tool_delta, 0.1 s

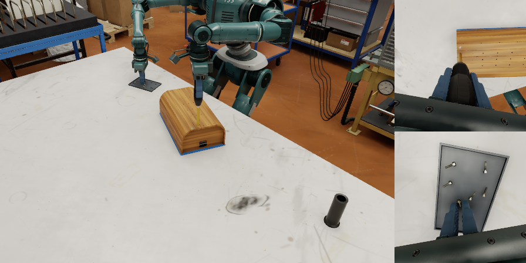R -275 811 1514, 0 100 0, -9 0 -100, 8. L 12 561 979, 0 100 0, -10 0 100, 31. Base. Camera 1586, 1 60 80, 100 -1 0

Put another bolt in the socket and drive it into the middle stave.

R500501500500500500497 L500500504500500500469 B500500500
